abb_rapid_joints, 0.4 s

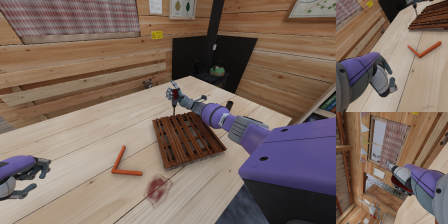R joints 65 50 -38 47 6 68 154, 596 -350 221, 12 93 34, 97 -18 16, 0, tips 68 94 79, 21 43 82, 5 38 76, -12 36 69. L joints 106 66 -83 116 76 -51 12, 500 182 142, 0 1 -100, -75 66 1, 4, tips 18 -33 106, 18 -61 108, 6 -44 74, -10 -40 66. Torso joints 384. Base. Head -36 39. Camera 170 -51 515, 63 -46 -63, -59 -81 0
T_ROB_R: MoveAbsJ [65.3,49.6,-38.2,47.2,6.1,68.1,153.8], vmax, fine, tool0;
T_ROB_R: g_MoveTo 0.0;
T_ROB_R: Set_thumb [67.7,94.3,78.6];
T_ROB_R: Set_index [21.2,42.7,82.0];
T_ROB_R: Set_middle [4.5,38.5,76.0];
T_ROB_R: Set_ring [-11.5,35.8,69.3];
T_ROB_L: MoveAbsJ [106.2,65.6,-83.0,116.1,75.7,-51.3,11.7], vmax, fine, tool0;
T_ROB_L: g_MoveTo 4.3;
T_ROB_L: Set_thumb [17.7,-33.1,106.3];
T_ROB_L: Set_index [17.9,-61.0,108.4];
T_ROB_L: Set_middle [6.2,-43.6,73.8];
T_ROB_L: Set_ring [-10.1,-40.5,66.0];
Set_torso [384.5];
Set_base [0.0,0.0,0.0];
Set_head [-36.2,38.7];

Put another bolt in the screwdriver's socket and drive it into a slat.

T_ROB_R: MoveAbsJ [65.0,50.3,-38.0,48.7,6.5,67.0,154.1], vmax, fine, tool0;
T_ROB_R: Set_thumb [63.6,96.2,79.4];
T_ROB_R: Set_index [21.4,41.9,75.2];
T_ROB_R: Set_middle [5.5,39.5,68.7];
T_ROB_R: Set_ring [-11.4,37.5,62.3];
T_ROB_L: MoveAbsJ [106.2,65.6,-83.1,116.1,75.8,-51.3,11.6], vmax, fine, tool0;
T_ROB_L: g_MoveTo 3.9;
T_ROB_L: Set_thumb [18.2,-33.4,106.7];
T_ROB_L: Set_index [18.3,-59.9,108.3];
T_ROB_L: Set_middle [6.1,-43.9,74.0];
T_ROB_L: Set_ring [-10.1,-40.5,66.1];
Set_base [-0.1,0.0,0.0];
